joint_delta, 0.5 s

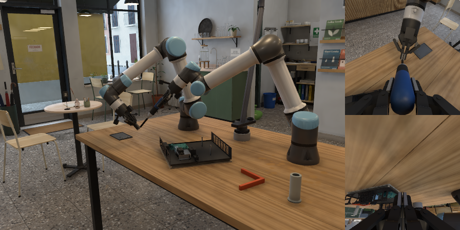R joints -21 18 104 85 72 23, 516 -374 114, -42 50 -76, -77 -64 0, 2. L joints 53 24 96 163 93 15, 415 -255 252, 45 -52 -72, -64 -75 15, 32. Camera 1423 1109 567, -61 -76 -22, -78 63 -3

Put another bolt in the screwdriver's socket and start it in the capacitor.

R500501500499500500498 L501502497500503501468
